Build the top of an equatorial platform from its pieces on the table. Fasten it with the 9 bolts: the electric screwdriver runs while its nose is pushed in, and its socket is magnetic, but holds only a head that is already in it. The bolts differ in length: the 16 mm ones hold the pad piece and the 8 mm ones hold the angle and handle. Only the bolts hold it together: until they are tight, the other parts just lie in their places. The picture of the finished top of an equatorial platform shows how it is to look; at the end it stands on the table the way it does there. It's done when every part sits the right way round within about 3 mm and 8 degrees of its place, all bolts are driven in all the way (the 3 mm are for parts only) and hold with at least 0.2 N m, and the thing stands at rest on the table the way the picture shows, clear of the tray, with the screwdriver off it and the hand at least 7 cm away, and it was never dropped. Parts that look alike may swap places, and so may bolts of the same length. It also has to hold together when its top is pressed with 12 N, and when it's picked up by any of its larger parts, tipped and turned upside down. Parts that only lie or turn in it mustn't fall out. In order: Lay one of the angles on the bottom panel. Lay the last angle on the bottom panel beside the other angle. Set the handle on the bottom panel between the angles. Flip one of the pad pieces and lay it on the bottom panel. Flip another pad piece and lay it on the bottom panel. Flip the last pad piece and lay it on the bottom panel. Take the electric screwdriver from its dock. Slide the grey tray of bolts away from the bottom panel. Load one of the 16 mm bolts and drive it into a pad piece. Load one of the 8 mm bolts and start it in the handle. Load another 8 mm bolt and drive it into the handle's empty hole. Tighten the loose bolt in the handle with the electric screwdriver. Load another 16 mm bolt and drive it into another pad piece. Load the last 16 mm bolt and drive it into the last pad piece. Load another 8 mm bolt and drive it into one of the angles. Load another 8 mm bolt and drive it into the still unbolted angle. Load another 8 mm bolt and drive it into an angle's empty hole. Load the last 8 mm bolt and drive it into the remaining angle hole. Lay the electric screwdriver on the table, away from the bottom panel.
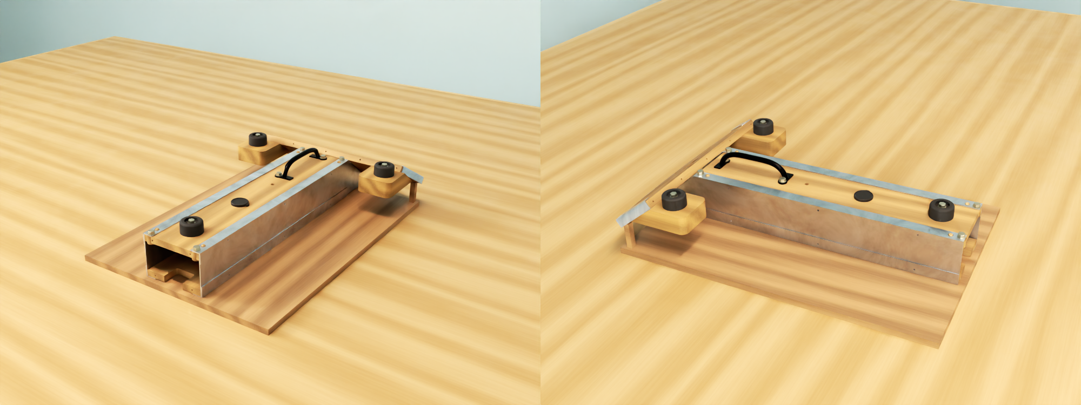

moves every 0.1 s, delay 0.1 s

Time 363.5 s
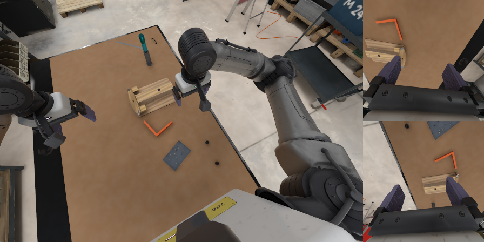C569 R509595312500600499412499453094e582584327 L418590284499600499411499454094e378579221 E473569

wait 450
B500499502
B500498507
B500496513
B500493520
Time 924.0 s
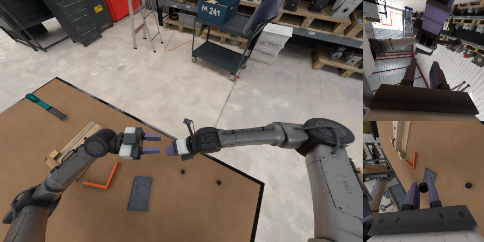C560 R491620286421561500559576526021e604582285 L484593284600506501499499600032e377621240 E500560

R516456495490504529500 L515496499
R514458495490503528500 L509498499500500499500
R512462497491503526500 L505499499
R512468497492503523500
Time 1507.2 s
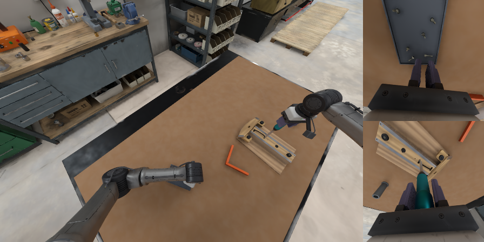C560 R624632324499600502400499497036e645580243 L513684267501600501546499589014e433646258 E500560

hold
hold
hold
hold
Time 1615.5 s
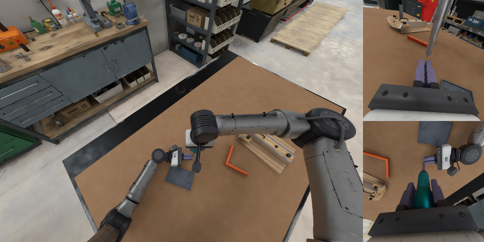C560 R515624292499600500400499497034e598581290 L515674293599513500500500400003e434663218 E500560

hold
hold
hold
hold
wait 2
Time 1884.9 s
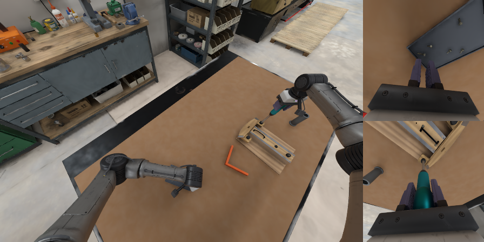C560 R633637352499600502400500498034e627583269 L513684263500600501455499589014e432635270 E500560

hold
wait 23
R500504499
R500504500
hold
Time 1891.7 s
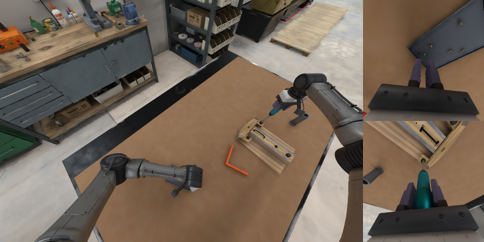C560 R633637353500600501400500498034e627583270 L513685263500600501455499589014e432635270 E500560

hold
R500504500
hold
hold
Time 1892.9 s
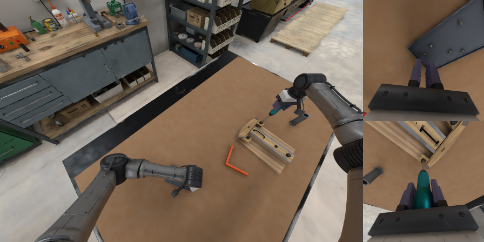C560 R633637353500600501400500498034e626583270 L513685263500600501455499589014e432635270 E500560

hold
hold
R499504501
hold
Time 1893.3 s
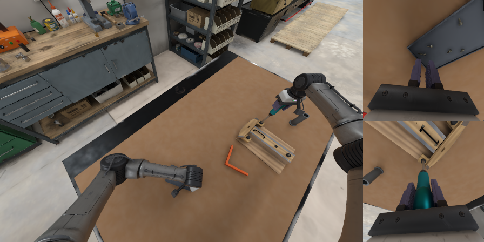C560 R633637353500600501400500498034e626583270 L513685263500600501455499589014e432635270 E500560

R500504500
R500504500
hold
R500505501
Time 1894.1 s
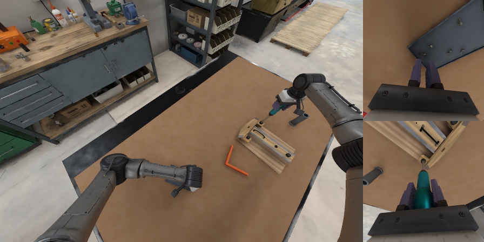C560 R633638353500600501400500498034e626583271 L513685263500600501455499589014e432635270 E500560

hold
hold
R500505500
hold
hold
hold
hold
hold
R500505500
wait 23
R500502499
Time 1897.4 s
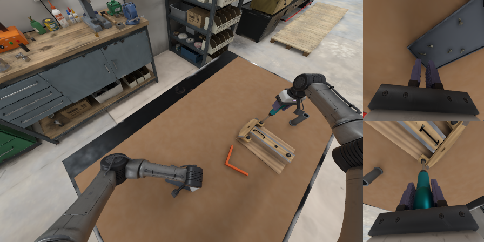C560 R633638353499600501400499498034e626583271 L513685263500600501455499589014e432635270 E500560

R498500500501500498500
R494499500501500496500
R490500500500500493500
R487500500500500491500
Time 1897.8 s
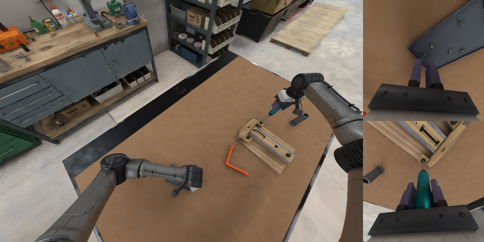C560 R631637353504600501400504498034e626583270 L513685263500600501455499589014e432635270 E500560

R485501501500500489500
R484503501500500488500
R483504501499500488500
R484505502499500488500
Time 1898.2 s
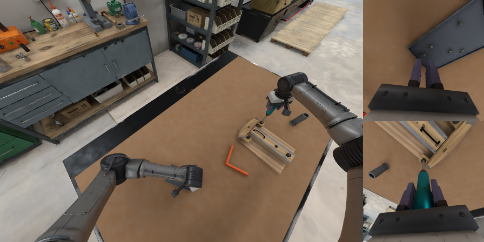C560 R624638353522598501402522498034e626582271 L513684263500600501455499589014e432635270 E500560

R484505502499500488500e490498509
R484506502500500488500
R487505502500500490500
R491502501500499493500
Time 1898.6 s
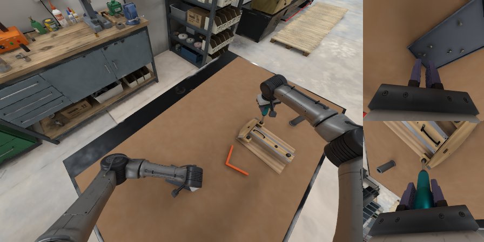C560 R618638351540592499408540499034e621580272 L513682262500600501457499590014e432633270 E500560

R496497500
R501491500501500501500
R503489500500500503500
R502490501500500503500
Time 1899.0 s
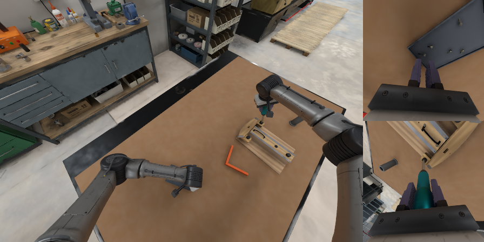C560 R615639353542591500409542497034e620582276 L513685263500600501455499589014e432635270 E500560

R501493500500500502500
R501496500
hold
hold
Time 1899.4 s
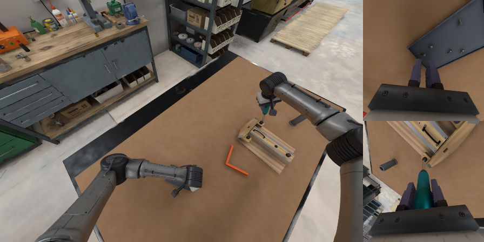C560 R616637353540592500408540497034e621581275 L513685263500600501455499589014e432635270 E500560

hold
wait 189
L500500500501500500497
L499502500
L498504500500499500507
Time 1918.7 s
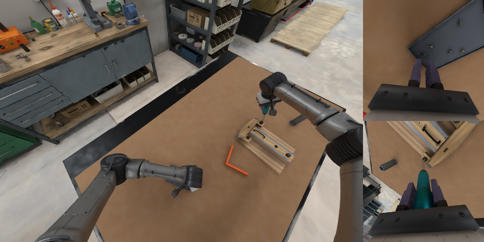C560 R616637354540592500408540497034e621581276 L513685263500600501455499589014e432636270 E500560

L497506499
L497508499500498500500
L497509499
L498508499
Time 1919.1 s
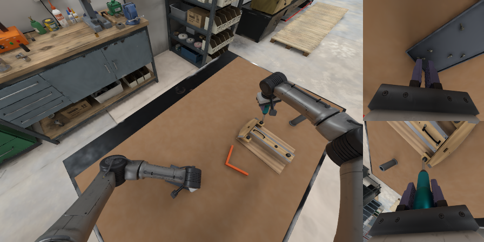C560 R616637354540592500408540497034e621581276 L512688262499600501453499588011e431637269 E500560

L499507500
L500504501
L500502501
hold
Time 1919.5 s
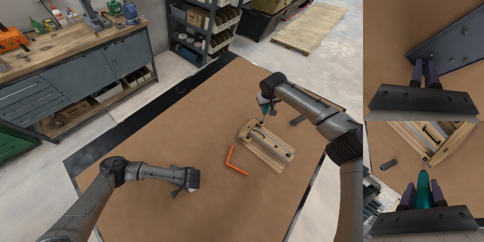C560 R616637354540592500408540497034e621581276 L512690262499600501453499588011e431637268 E500560

hold
hold
hold
hold
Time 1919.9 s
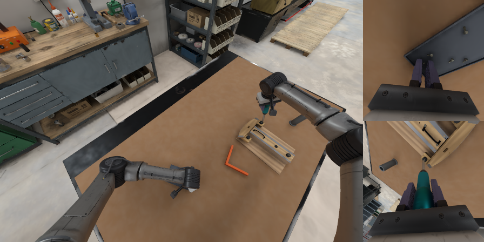C560 R616637354540592500408540497034e621581276 L512691262499600501453499588011e431638268 E500560

hold
hold
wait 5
L501500500500499500497
hold
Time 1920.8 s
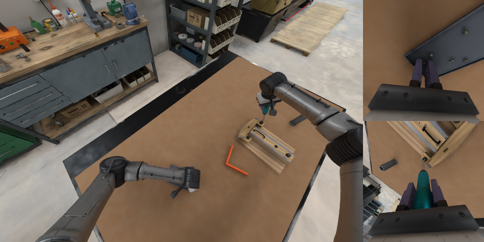C560 R616637354540592500408540497034e621581276 L512691262499600501453499588011e431638268 E500560

hold
L500500501
L500500501500500500497
hold
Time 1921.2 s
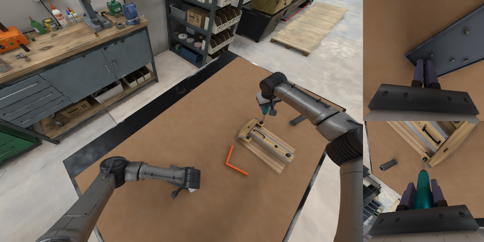C560 R616637354540592500408540497034e621581276 L512691262499600501453499588006e431638267 E500560

hold
hold
hold
L500500500500500499507
hold
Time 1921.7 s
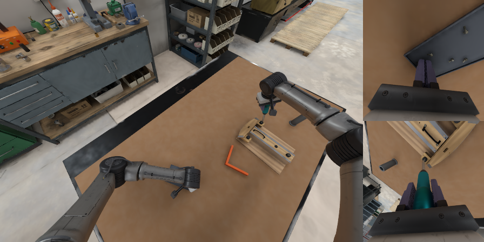C560 R617634351540592499408540498034e621578273 L512688261500600501454499589002e431635267 E500560

hold
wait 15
L500499500
L500496501500501500500
L500493503500503500500
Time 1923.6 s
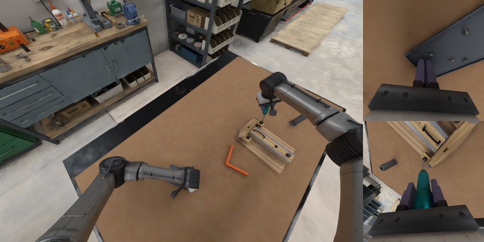C560 R616637353540592500408540497034e621581276 L512690262500600501453499588003e430638267 E500560

L501492505500506501500
L502492508500512501500
L503492511500518500500
L503494516500524500500
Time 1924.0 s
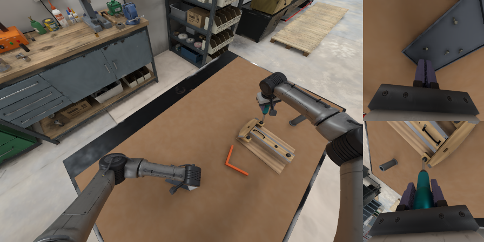C560 R616637353540592500408540497034e621581276 L512687265500600501466499594003e431635270 E500560

L503497519500527500500
L505499521500530500500e506480518
L506500521500532500500
L506501521500532500500
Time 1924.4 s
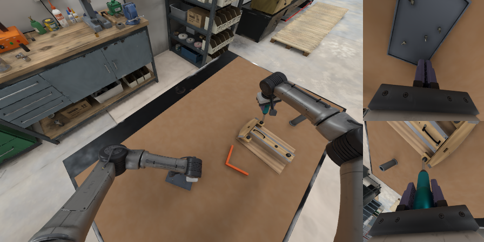C560 R616637353540592500408540497034e621581276 L513685273500600501508499600003e433627277 E500560

L505501520500531499500
L504501519500531500500
L503501521500532500500
L504502520500528500500
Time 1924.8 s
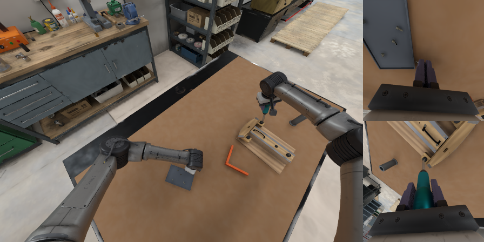C560 R616636354540592500408540497034e621581276 L515686283501600501554499584003e436620283 E500560

L504503517500524500500
L503506512500518500500
L502508509500513500500
L501508505500507500500
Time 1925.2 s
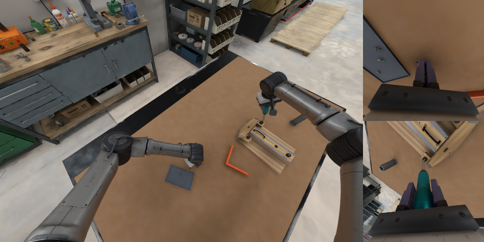C560 R616636354540592500408540497034e621581276 L516688289501600500578499562003e440616285 E500560

L501506502500503500500
L501505501
L500503500
L500502500
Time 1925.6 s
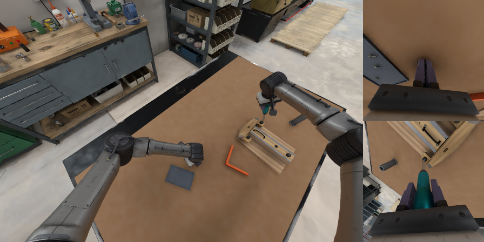C560 R616636353540592500408540497034e621581276 L517691291501600500581499559003e441616285 E500560

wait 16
L500500500500500500515
L500500500500500500507
hold
hold
hold
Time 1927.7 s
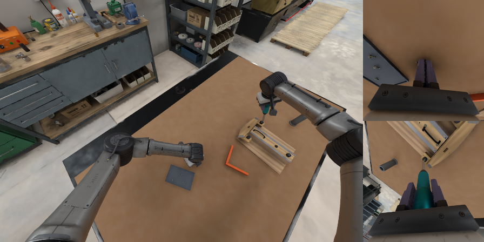C560 R616636354540592500408540497034e621581276 L517691290501600500581499559004e441617285 E500560

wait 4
L500499500
L500497500500503500507
L499495500500508500500
L498495499500516500500
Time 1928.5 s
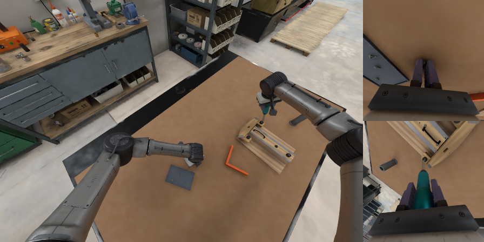C560 R616636353540592500408540497034e621581276 L517690290501600500582499557009e441616285 E500560

L497495499500526499500e499487507
L496496500500532499500
L495498500500535500500
L495500499500536500500
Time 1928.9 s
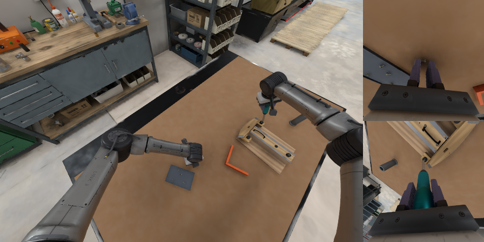C560 R616636354540592500408540497034e621581276 L515688290502600500597498525016e440611288 E500560

L495500499500536500500
L495500499500537500500
L495499499500537500500
L495499499500536500500
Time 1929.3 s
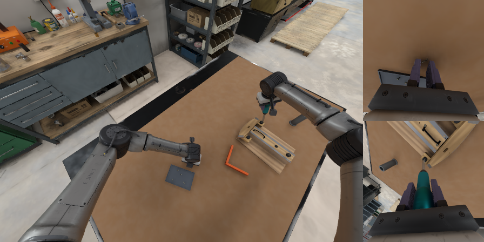C560 R616636354540592500408540497034e621581276 L513688290501600499595499470016e440607290 E500560

L496500499500535500500e503487505
L497500498500530500500
L498500499500522500500
L498500499500513500500
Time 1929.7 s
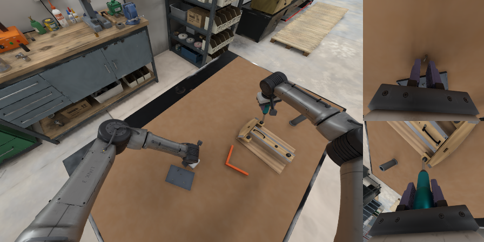C560 R616636354540592500408540497034e621581276 L512688289501600499568499426016e441602292 E500560

hold
L500500501500501500500
hold
hold
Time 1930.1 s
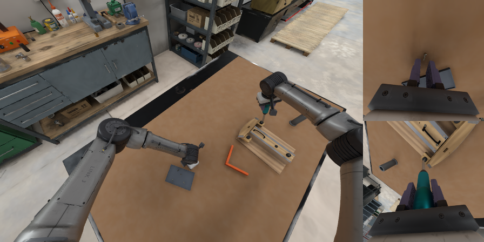C560 R616636353540592500408540497034e621581276 L511688289501600499558499419016e441601292 E500560

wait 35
L500500500500500500497
L500501500500499500500
L500503501
L500505501500499500500
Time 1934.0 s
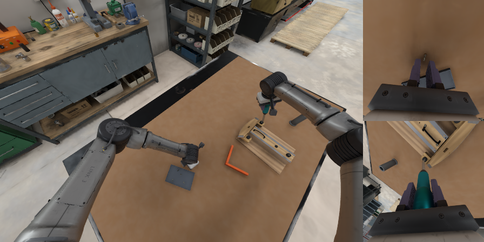C560 R616636354540592500408540497034e621581276 L511689289501600499559499419016e441601292 E500560

L501506501
L501507500500499500497
L500506500
L500504500
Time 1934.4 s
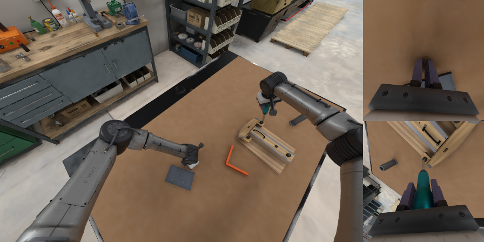C560 R616636354540592500408540497034e621581276 L511692289501600499560499420010e441603291 E500560

L500503500
hold
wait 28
L501501500500500500490
hold
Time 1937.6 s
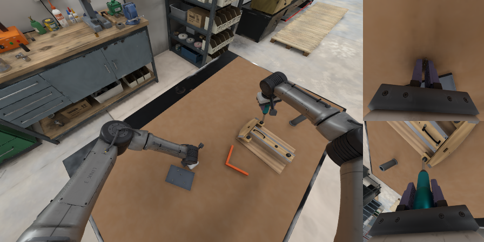C560 R616636354540592500408540497034e621581275 L511692289501600499560499420010e442604291 E500560

hold
hold
hold
hold
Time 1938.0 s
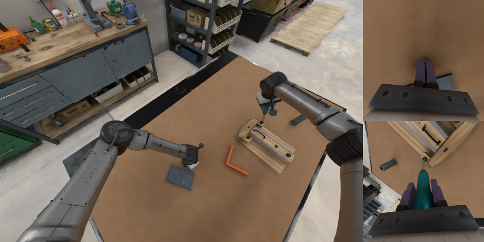C560 R616636354540592500408540497034e621581275 L511692289501600499560499420001e442604291 E500560

hold
hold
hold
hold
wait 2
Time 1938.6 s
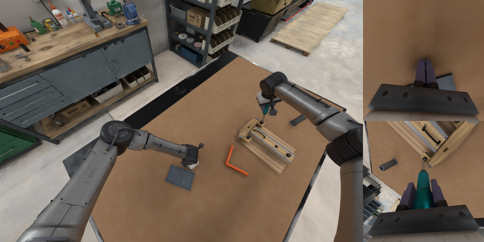C560 R616636354540592500408540497034e621581275 L511692289501600499560499420001e442604291 E500560

hold
hold
hold
hold
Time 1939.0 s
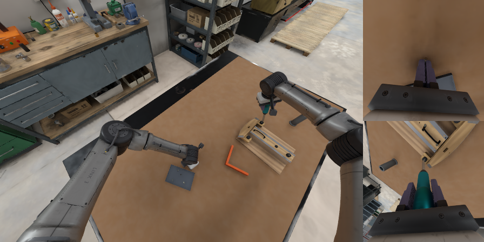C560 R616636354540592500408540497034e621581275 L511692289501600499560499420001e442604291 E500560

hold
hold
hold
L500501500
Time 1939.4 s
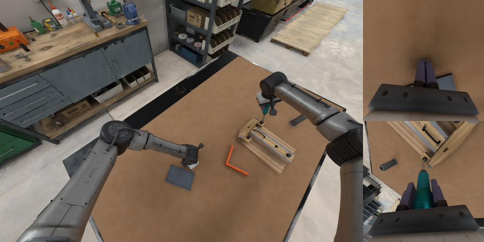C560 R616636354540592500408540497034e621581275 L511692289501600499560499420002e442604291 E500560

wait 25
R500497500 L500499500
R500495500 L501496501
R496492498 L505492502501500497500
R490489495500500501500 L509489504502500494500
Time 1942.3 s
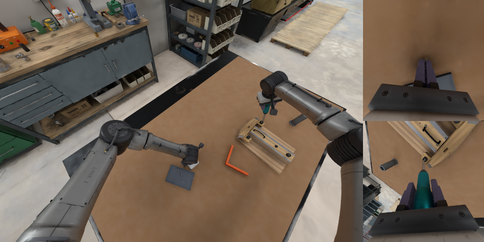C560 R616635353540592500408540497034e621581275 L512691289501600499560499420002e442603291 E500560

R482487489500500502500 L514488506503499490500
R474487485500500503500e507492494 L521488508504498485500
R466489481500500504500 L529490511506497478500
R461492478500500505500 L534491515508497473500
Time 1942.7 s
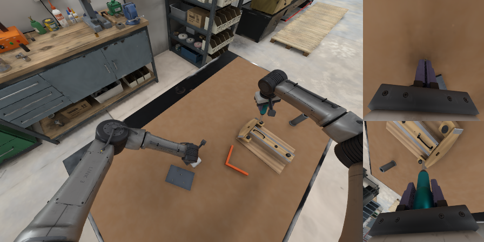C560 R607628345537593500407537499034e624576270 L520683291520598505560492420002e439600291 E500560

R460494476500500505500 L533490517508497471500
R460493476500500505500 L530486517509498471500
R460493475499500505500 L526482519510499470500
R459493475500500505500e499498501 L521479518511499469500
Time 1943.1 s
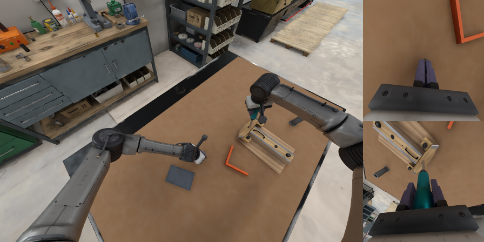C560 R590625335530595501405530498034e626576268 L534678298558579517556477420002e433609287 E500560

R459494475500500505500 L512478516512501471500
R459495475500500505500 L503478513513502473500
R459496476500500505500 L493480508514504475500
R459496477500500505500 L485484502515506477500
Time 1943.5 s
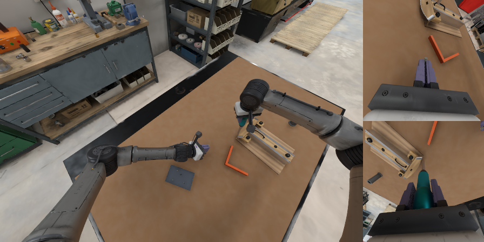C560 R572623324523597501403523499034e625577269 L537669304585545527542470414002e423623276 E500560

R459496477499500505500e490501510 L478490496515509480500
R460494478499500505500 L472497491516512483500
R461492478500500505500 L469502486515513489500
R461492477500500505500 L468507482513513494500
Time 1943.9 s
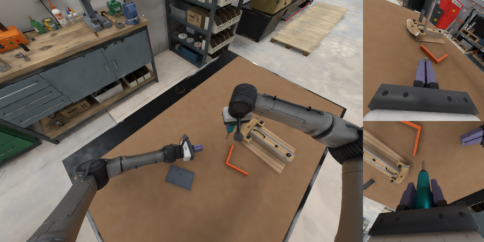C560 R554622316515599501401515497034e621579276 L527667303597514521523482404002e412635264 E500560

R460494477500500505500 L469512481510512498500
R460494477500500505500 L472515482508511501500e482488500
R459494476500500505500 L481513485506509503500
R459494476500500505500 L491509490504507503500
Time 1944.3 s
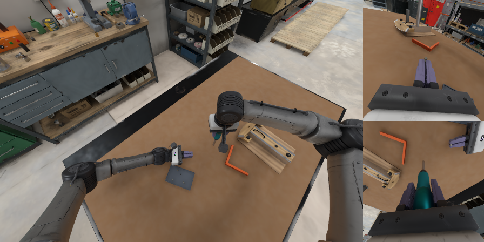C560 R537619305508600501400508497034e614581281 L514672295599510506506496400002e403633260 E500560

R460494476500500505500e475500515 L501505493502505502500
R463495478500500504500 L506501496
R471502484500500503500 L507498498
R479509489500500503500 L505499499500500501500
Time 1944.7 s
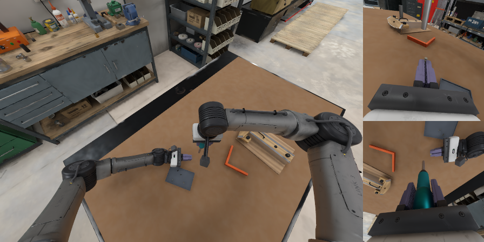C560 R521616293501600502400501499034e603580285 L515672291599513499499499400002e402629262 E500560

R488512495 L503499500
R494512498
R498509500
R499506500
